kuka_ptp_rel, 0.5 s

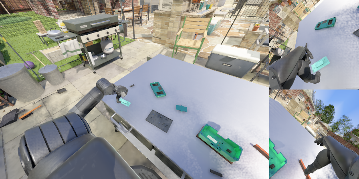R joints 23 53 -19 126 26 -59 33, 507 -266 187, 46 0 -89, 87 20 45, 96, tips 15 -12 123, 21 106 124, 4 106 125, -13 107 122, -28 104 102. L joints -16 42 26 123 40 -76 16, 356 441 61, -1 0 -100, -98 -19 0, 32, tips 16 -10 117, 17 -72 108, 6 -43 74, -10 -40 67, -21 -39 60. Torso joints 270. Base. Head 42 42. Camera 81 56 603, 51 50 -70, 67 -74 -4

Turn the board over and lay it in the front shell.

L: GRIP(14.7)
L: SET_thumb({thumb_x 1.3, thumb_y -12.0, thumb_z -2.8})
L: SET_index({index_x 2.5, index_y 10.7, index_z -3.4})
L: SET_middle({middle_x 0.0, middle_y 0.0, middle_z -2.9})
L: SET_ring({ring_x 0.1, ring_y 0.1, ring_z -3.4})
L: SET_little({little_x -0.3, little_y 0.0, little_z -1.8})
